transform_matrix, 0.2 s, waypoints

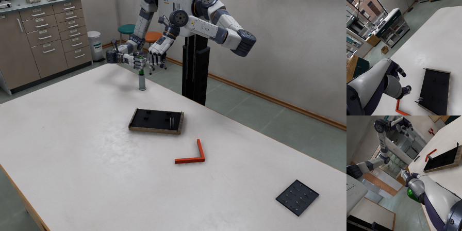R 313 -44 204, -87 50 0, 50 87 0, 0, tips 64 96 80, 23 81 105, 5 84 111, -13 78 106, -32 70 92. L 552 300 338, 0 0 -100, -98 17 0, 16, tips 15 -25 124, 16 -69 125, 6 -43 74, -10 -40 66, -22 -39 59. Base. Camera 1297 1085 856, -59 -55 -59, -68 73 0
right matrix: -0.006 0.498 -0.867 0.313 -0.001 0.867 0.498 -0.044 1.000 0.004 -0.004 0.204; gripper: 0.000; thumb: 0.064 0.096 0.080; index: 0.023 0.081 0.105; middle: 0.005 0.084 0.111; ring: -0.013 0.078 0.106; little: -0.032 0.070 0.092
left matrix: -0.174 -0.985 0.000 0.552 -0.985 0.174 -0.002 0.300 0.002 -0.001 -1.000 0.338; gripper: 0.016; thumb: 0.015 -0.025 0.124; index: 0.016 -0.069 0.125; middle: 0.006 -0.043 0.074; ring: -0.010 -0.040 0.066; little: -0.022 -0.039 0.059
base: 0.000 0.000 0.000

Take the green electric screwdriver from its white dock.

right matrix: -0.003 0.497 -0.868 0.302 0.000 0.868 0.497 -0.050 1.000 0.002 -0.002 0.204; thumb: 0.065 0.096 0.079; ring: -0.014 0.079 0.106; little: -0.032 0.068 0.091
left matrix: -0.174 -0.985 0.001 0.551 -0.985 0.174 -0.001 0.300 0.001 -0.001 -1.000 0.339; index: 0.015 -0.068 0.125; little: -0.021 -0.040 0.059
